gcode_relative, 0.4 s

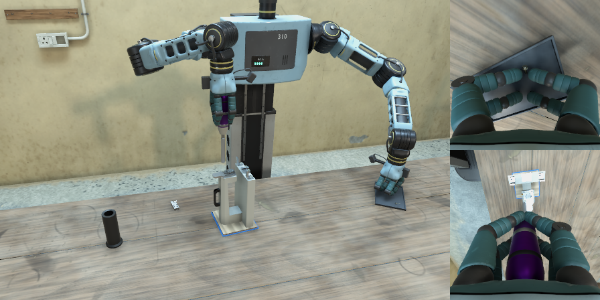R 472 -257 349, 0 2 -100, 100 0 0, 0, tips 20 -6 129, 19 5 131, -19 10 129, -19 -10 130. L 448 356 -5, -2 -1 -100, -50 87 0, 6, tips 19 11 109, 19 -11 109, -19 -11 108, -19 11 108. Base. Camera 1327 -441 709, -87 19 -46, 22 98 0

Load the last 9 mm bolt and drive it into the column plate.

T1 G91 G1 X-0.2 Y-0.6 Z0.1
T2 G91 G1 X0.1 Y0.1 Z-1.9 A0.1 B0.0 C0.0 S0.0
T2 M100 (thumb) 0.0 -4.3 0.0
T2 M100 (index) 0.0 4.4 0.0
T2 M100 (middle) 0.0 4.8 -0.1
T2 M100 (ring) 0.0 -4.7 -0.2
